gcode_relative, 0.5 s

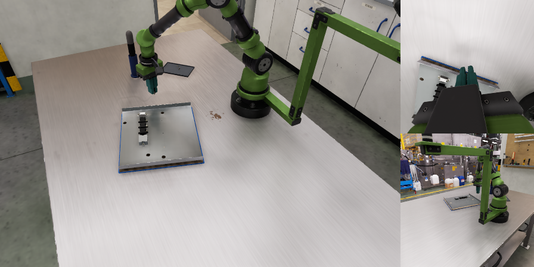R 361 -185 78, -1 -2 -100, -96 -29 2, 6. Camera 634 802 752, -33 -66 -67, -90 44 0

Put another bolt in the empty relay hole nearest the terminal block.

G91 G1 X70.8 Y56.6 Z-9.7 A10.0 B4.0 C33.7 S5.3
